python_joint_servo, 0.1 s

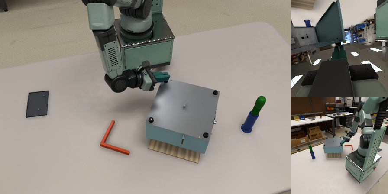R joints 39 47 15 124 47 69 15, 312 13 223, -14 93 -33, -99 -15 0, 5. Camera 1046 -285 1085, -60 17 -78, 27 96 0
arm.servo_j([0.672, 0.816, 0.260, 2.172, 0.820, 1.196, 0.271])
arm.gripper.move(0.005)

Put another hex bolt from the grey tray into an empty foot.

arm.gripper.move(0.019)
